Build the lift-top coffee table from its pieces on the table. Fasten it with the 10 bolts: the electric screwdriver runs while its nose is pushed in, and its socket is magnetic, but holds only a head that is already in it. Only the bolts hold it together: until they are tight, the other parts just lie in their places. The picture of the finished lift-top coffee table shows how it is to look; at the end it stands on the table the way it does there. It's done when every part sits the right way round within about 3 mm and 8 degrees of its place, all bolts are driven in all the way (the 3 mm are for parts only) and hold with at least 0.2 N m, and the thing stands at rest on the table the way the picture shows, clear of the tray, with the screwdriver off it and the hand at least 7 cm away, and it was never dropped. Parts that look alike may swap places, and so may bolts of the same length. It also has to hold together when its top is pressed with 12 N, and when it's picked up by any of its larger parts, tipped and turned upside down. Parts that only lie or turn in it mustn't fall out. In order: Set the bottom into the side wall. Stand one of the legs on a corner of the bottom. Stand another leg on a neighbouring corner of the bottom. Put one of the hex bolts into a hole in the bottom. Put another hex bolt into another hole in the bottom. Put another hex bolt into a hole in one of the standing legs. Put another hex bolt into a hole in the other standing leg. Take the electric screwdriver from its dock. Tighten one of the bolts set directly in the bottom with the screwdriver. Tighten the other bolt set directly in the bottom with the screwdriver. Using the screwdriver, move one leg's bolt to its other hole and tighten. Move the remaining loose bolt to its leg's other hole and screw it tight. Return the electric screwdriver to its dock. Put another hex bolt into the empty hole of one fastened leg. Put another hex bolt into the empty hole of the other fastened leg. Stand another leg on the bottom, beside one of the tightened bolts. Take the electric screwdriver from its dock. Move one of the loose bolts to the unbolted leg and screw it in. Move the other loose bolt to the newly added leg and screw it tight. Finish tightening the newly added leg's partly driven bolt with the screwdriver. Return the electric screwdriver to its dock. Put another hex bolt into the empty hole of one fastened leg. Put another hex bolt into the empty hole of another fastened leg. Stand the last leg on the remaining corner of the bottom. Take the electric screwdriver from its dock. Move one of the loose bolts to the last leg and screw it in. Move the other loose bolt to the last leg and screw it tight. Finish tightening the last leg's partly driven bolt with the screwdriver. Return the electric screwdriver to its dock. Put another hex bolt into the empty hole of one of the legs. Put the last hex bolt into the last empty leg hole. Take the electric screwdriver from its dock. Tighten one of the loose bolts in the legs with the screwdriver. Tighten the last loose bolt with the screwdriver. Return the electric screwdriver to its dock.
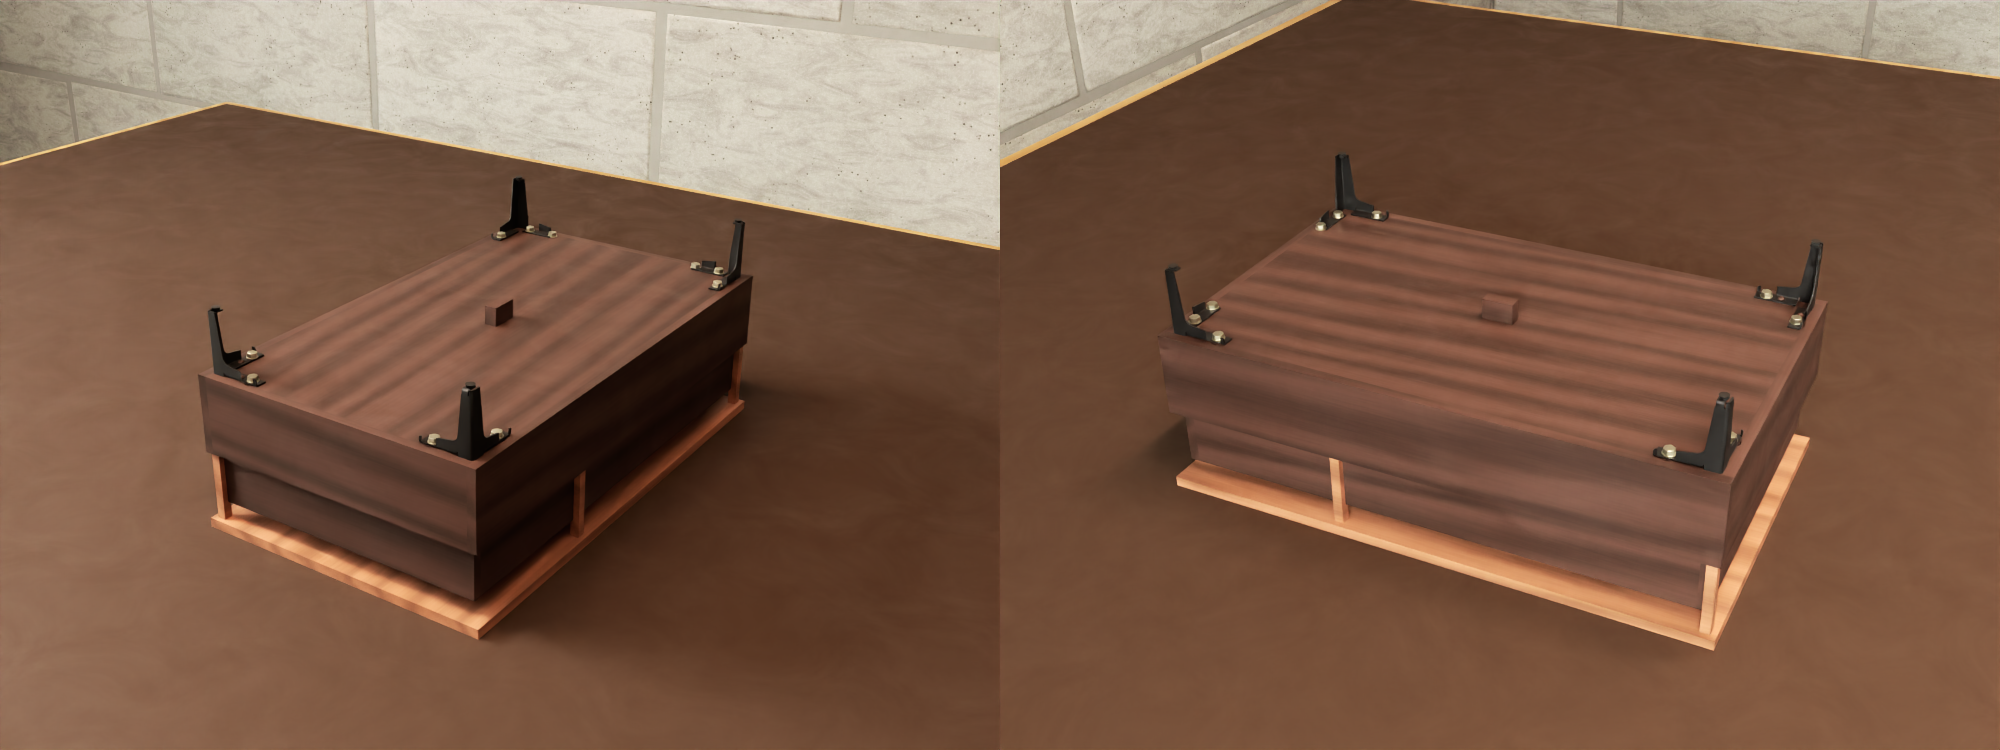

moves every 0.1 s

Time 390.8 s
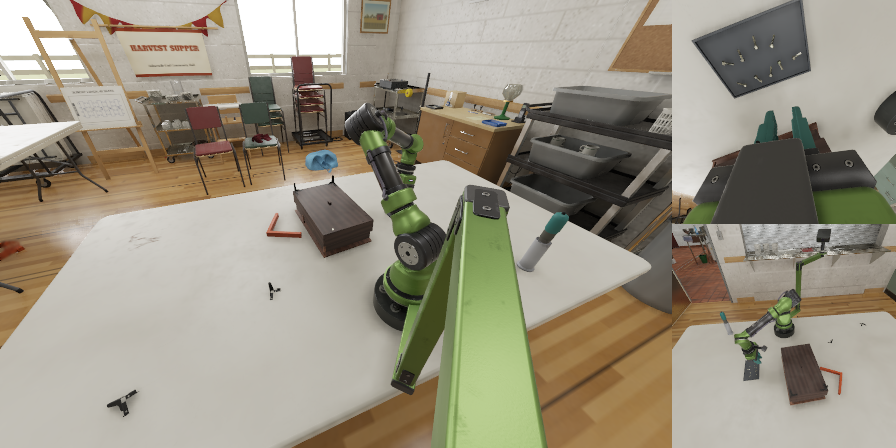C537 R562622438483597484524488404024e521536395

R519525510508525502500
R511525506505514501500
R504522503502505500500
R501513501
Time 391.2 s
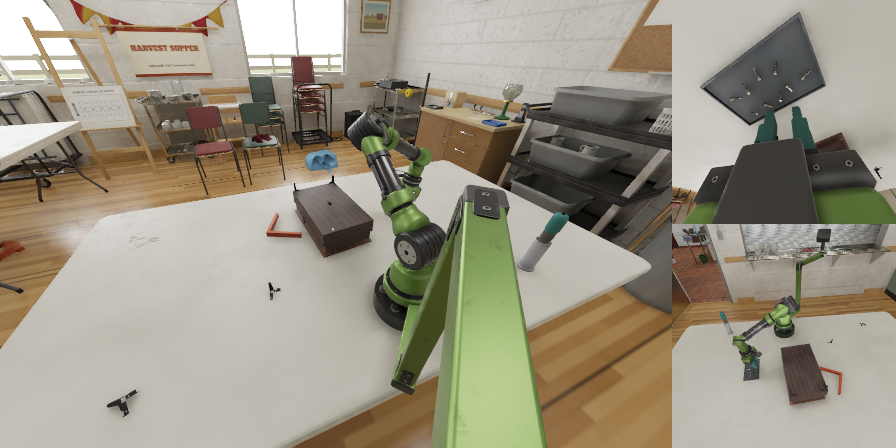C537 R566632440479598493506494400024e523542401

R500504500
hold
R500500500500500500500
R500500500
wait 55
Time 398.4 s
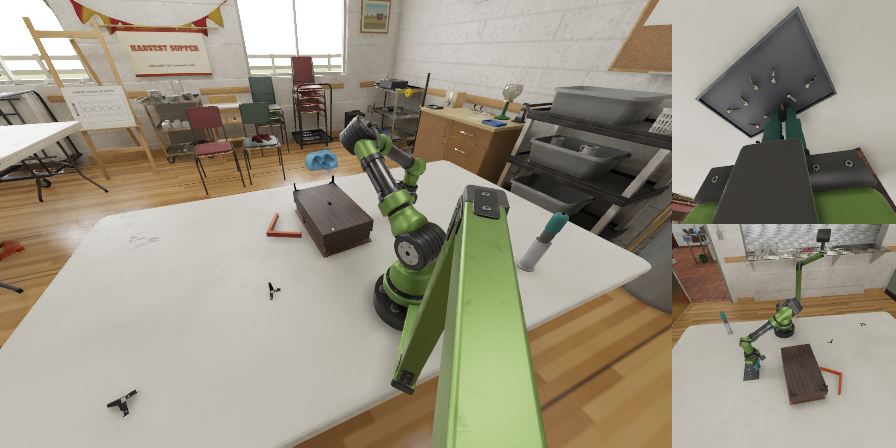C537 R566639441487599502498502400010e518544400

hold
R500500500500500500490
hold
hold
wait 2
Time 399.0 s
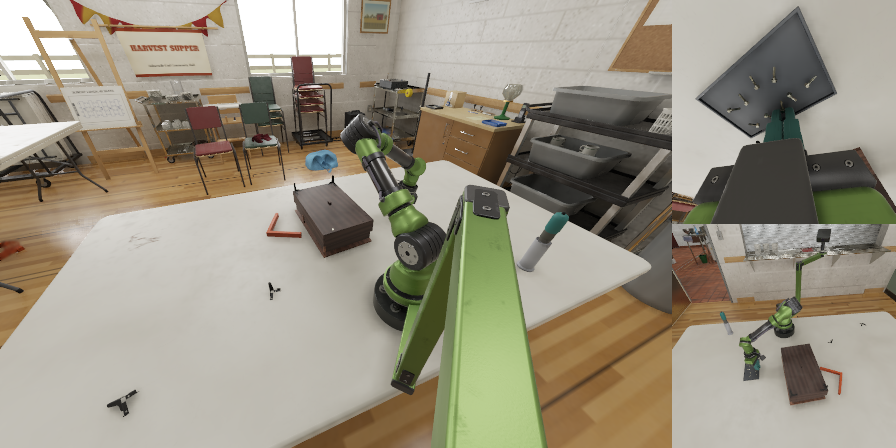C537 R566639441487599502498502400006e519543400

hold
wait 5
Re509490497
hold
hold
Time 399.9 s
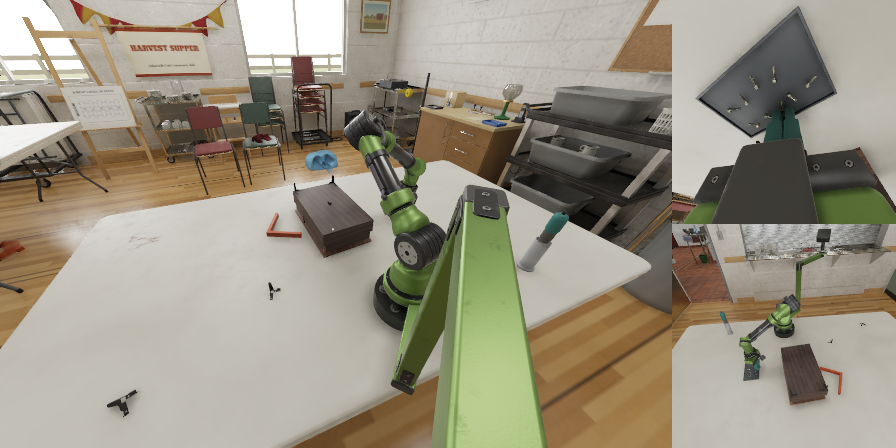C537 R566639441487599502498502400006e521541399

hold
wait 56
R500491499
R500479499500500501500
R494471493499499507500
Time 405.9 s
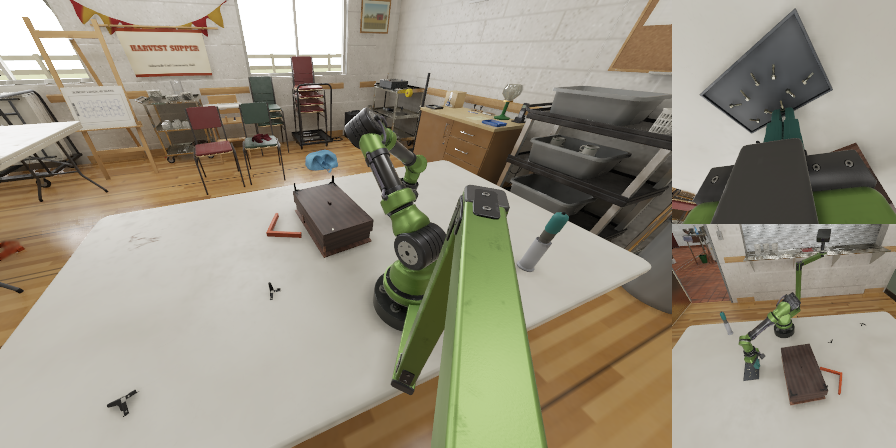C537 R566634440486599502498502400006e522538397

R486468485498498515500
R478466476497497523500
R471464471497496529500
R467465468496496533500
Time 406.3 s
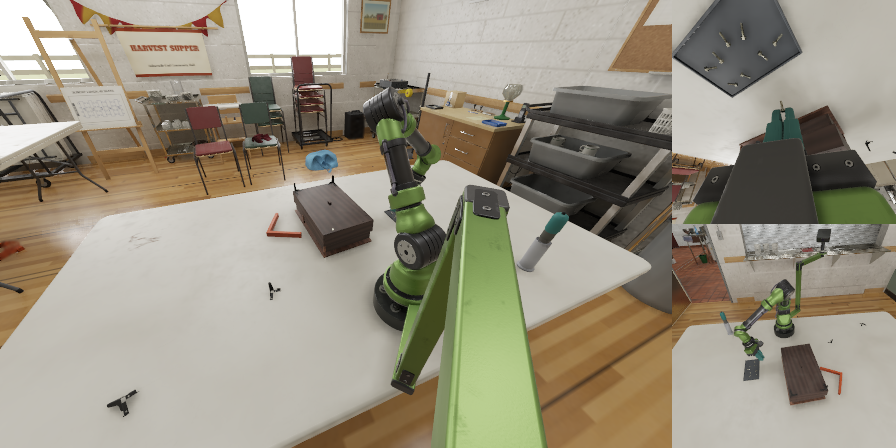C537 R559622433462593499501499400006e533526389

R466466466496495535500
R466468465496495536500
R467471465496495536500e526497500
R468475465496495536500e517505509
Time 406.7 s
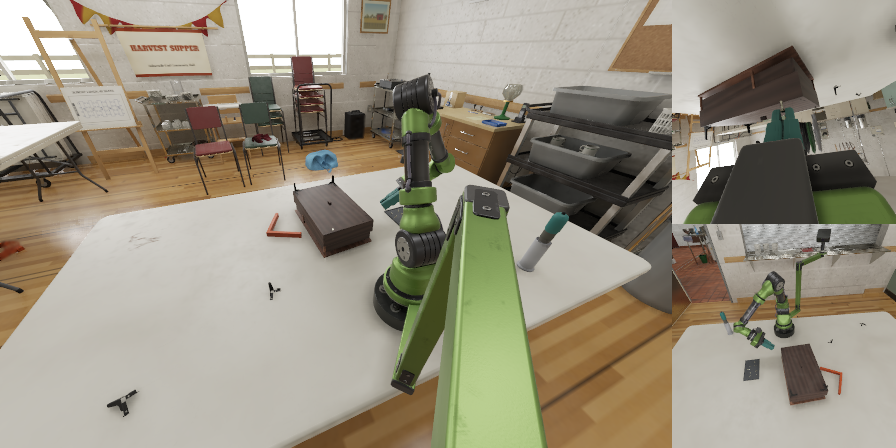C537 R544608418422562491509497400006e546521385

R469479466496495536500e513510516
R471486468496496534500e513516523
R475495470496497531500e514523529
R483507479498498522500e509527532
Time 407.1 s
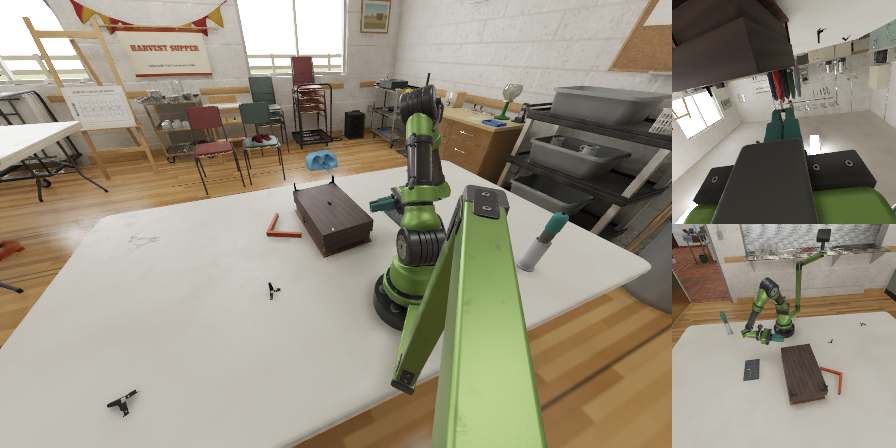C537 R530600403402511483517499401006e551527394

R493518491499499511500e501528529
R498517498
hold
hold
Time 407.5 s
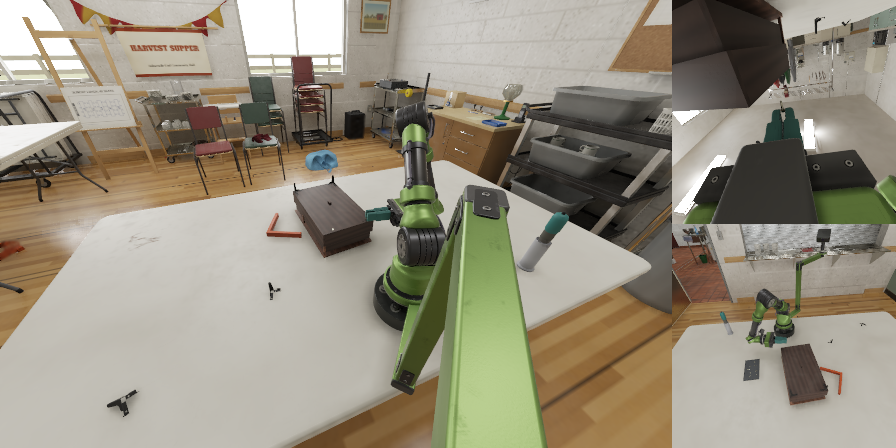C537 R528606400402501482518500402006e552535402

R500500500
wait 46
R500501501
R499502505
R498503510
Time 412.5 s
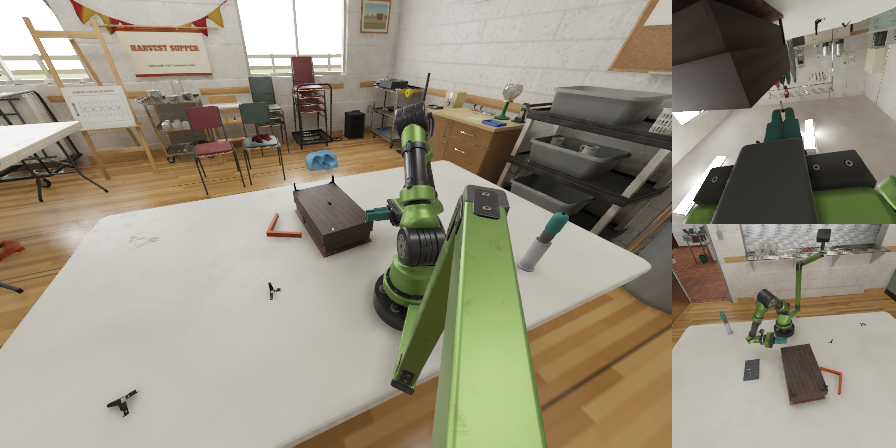C537 R528606401402502482518500402006e552536403

R497504512
R497504512501500500500
R498505509
R499505505
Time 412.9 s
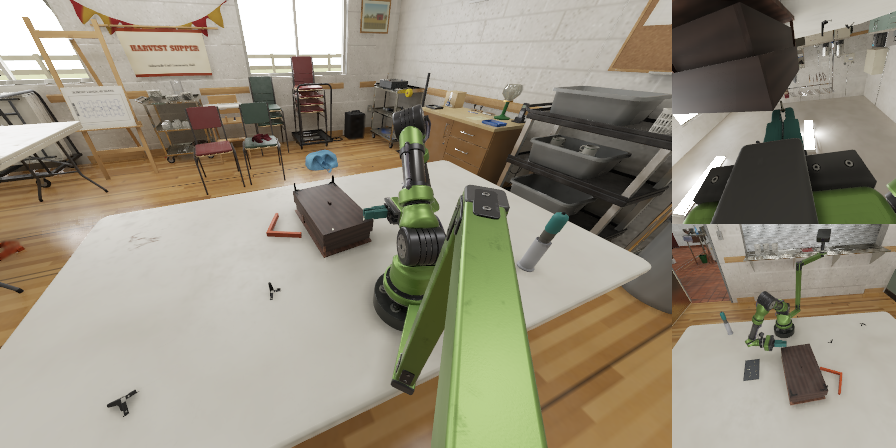C537 R527608406402502482518500402006e551538405

R499503502
hold
hold
hold
Re507498499
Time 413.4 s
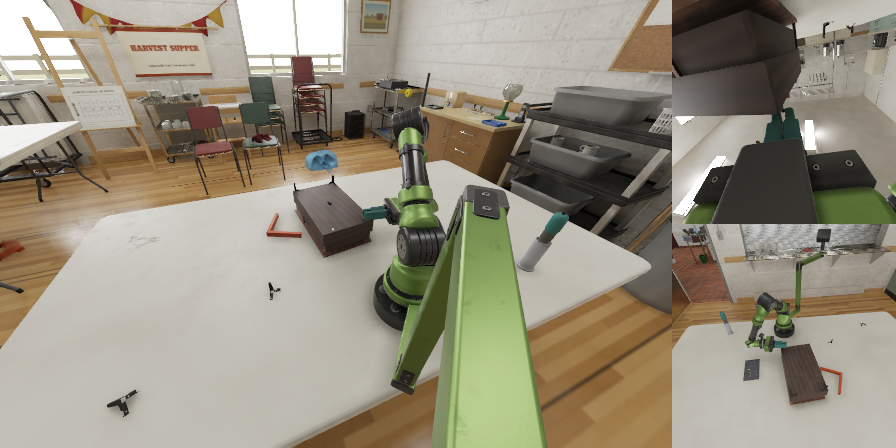C537 R527609407402502482518500402006e550538405

hold
hold
R500500500500500500500
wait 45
R500501500500500499500
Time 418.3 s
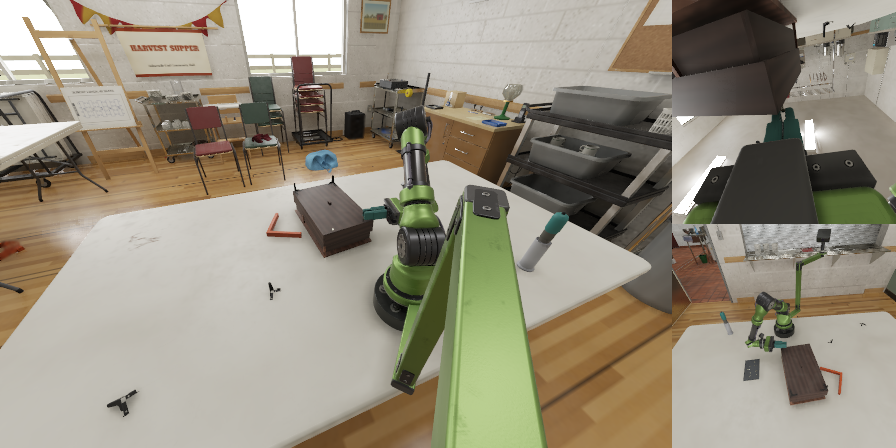C537 R527609407402502482518500402006e552538405

R500501500500499498500
hold
hold
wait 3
Re504499499
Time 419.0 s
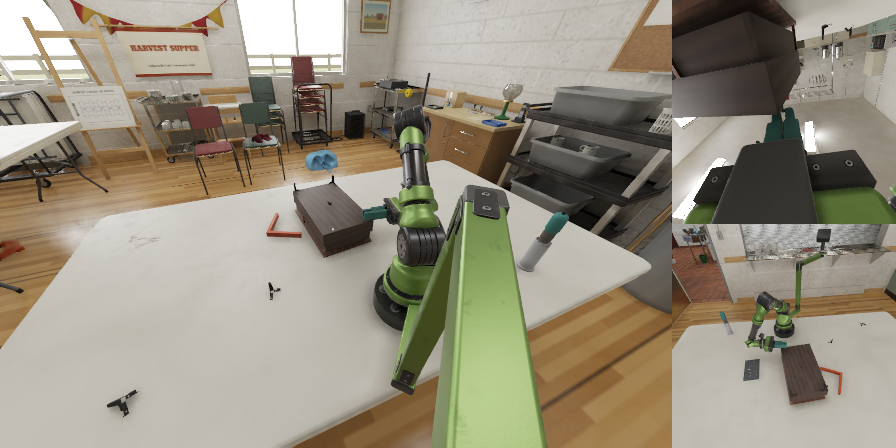C537 R527609407402503481519500402006e551538405

hold
hold
R499500500
hold
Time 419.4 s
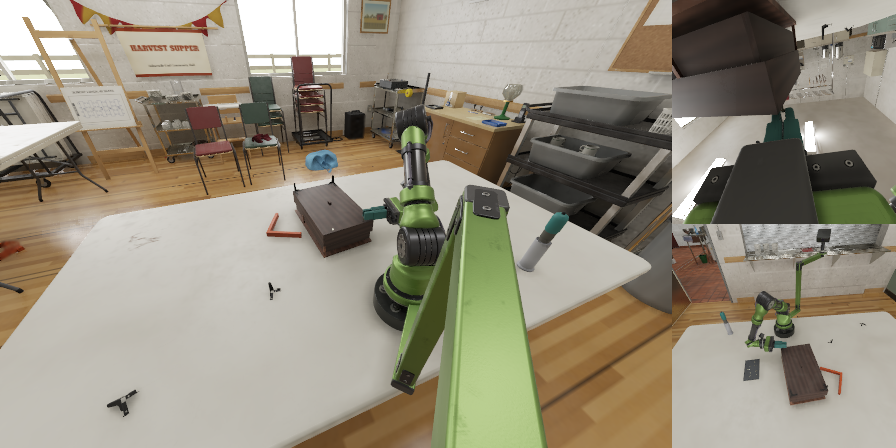C537 R527609407402503481519500402006e552537404

hold
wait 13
R500500500500501500500
R500500501501502501500
R500501501
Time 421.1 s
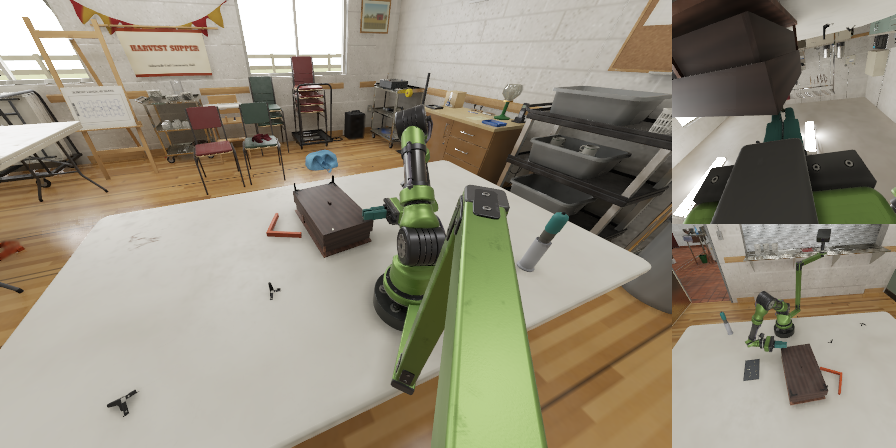C537 R527609407402503483517501402006e552537404

R500502500
R500503499
R500503500
R500503500
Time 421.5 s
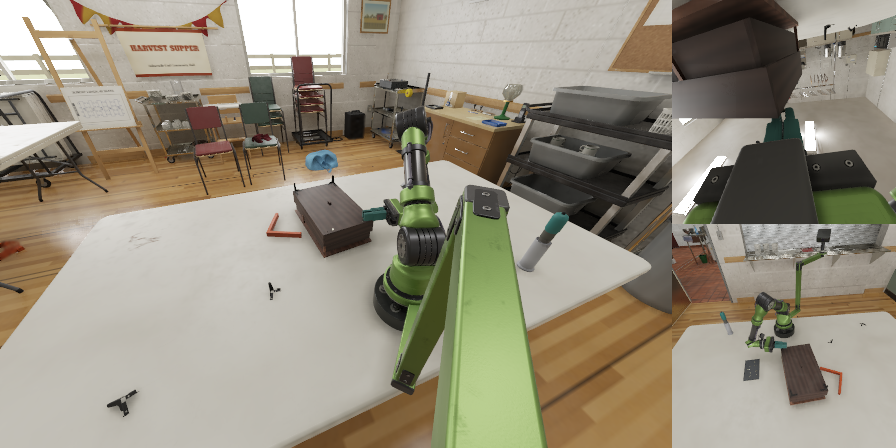C537 R527610407401503483517501401006e553538405

R500503500
R500503500
R500503500
hold
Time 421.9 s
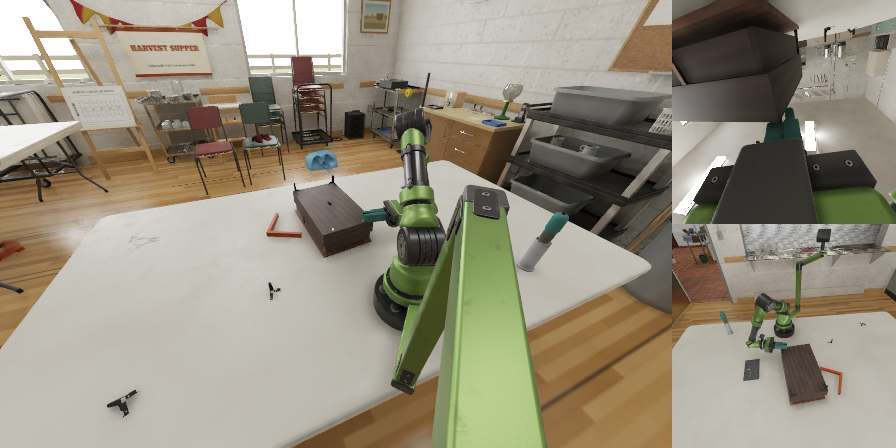C537 R527612407401503483517501401006e553539406

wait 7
R500500500500500500514
R500500500500500500504
hold
hold
hold
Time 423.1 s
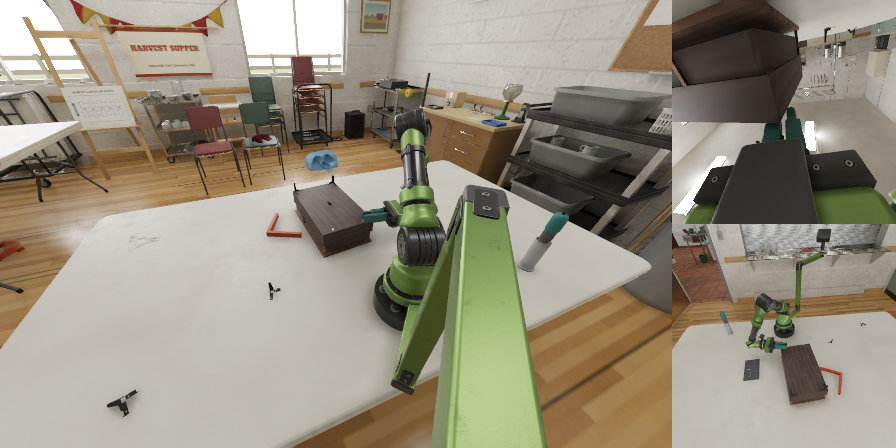C537 R527612407401503483517501401010e553539406

hold
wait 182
R501499501
R504496501e498499500
R506491501
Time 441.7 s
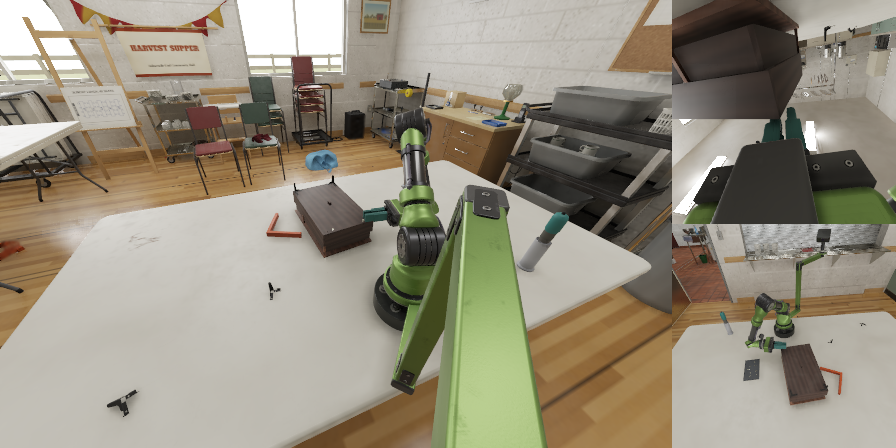C537 R528610407401503483517501401010e552539406

R504485500e495490492
R502478497499498498504
R502470491498493496500
R504463487497489493500
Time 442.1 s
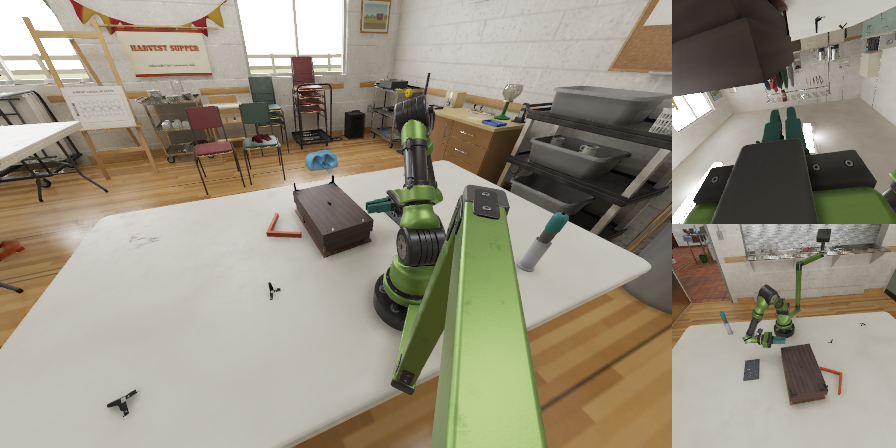C537 R529600404403507477523498403014e550531399

R506458484497487490500
R509458482497484487500
R516463482497481482500
R524472485498480476504
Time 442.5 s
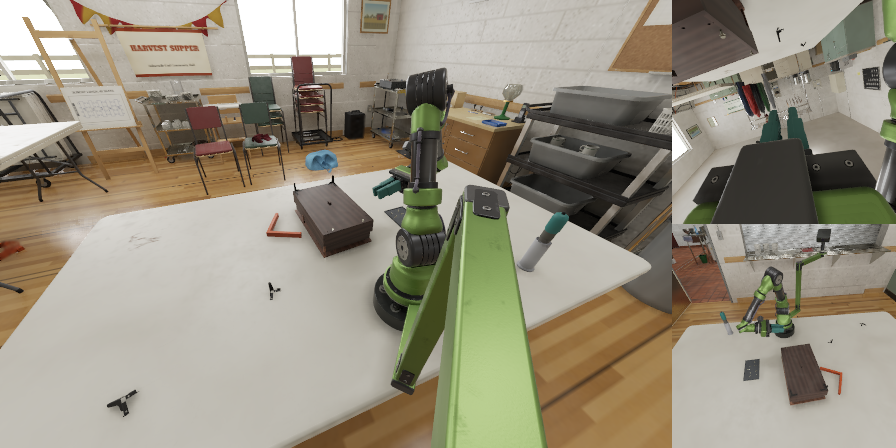C537 R535583397416527453544486412018e549517379

R530483491500482473500
R533494499502485471500e494494484
R534505509505488470500
R535515517509491470505
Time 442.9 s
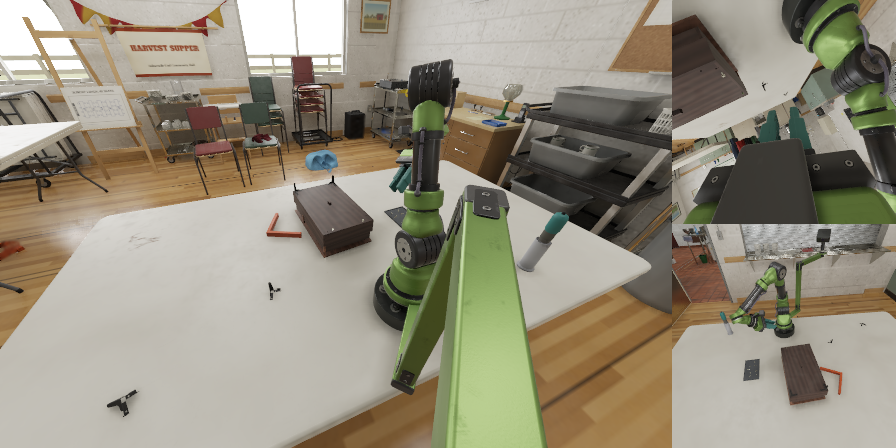C537 R547581397443557441552470420018e547514370

R535523525512494470500
R534528532514497472500
R531532536515499475500
R527534539517501478500
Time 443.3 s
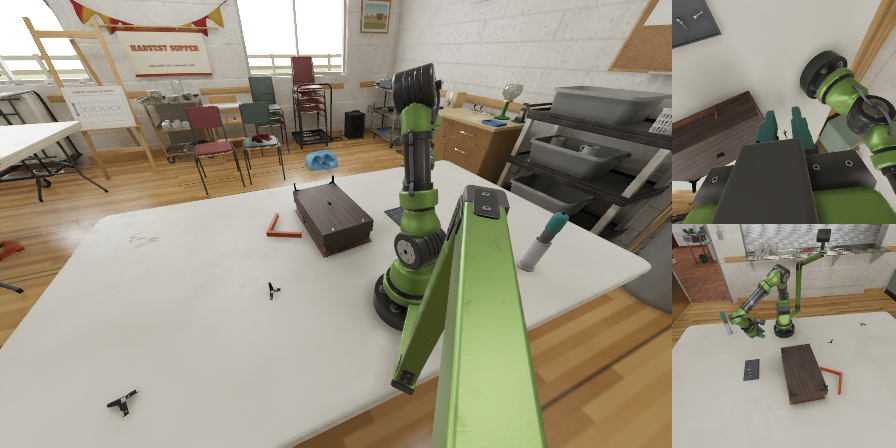C537 R562592410475584452543465417023e541515374

R523535542518503481500
R521535543518503484504
R518535542518503486500
R515537540518504487500
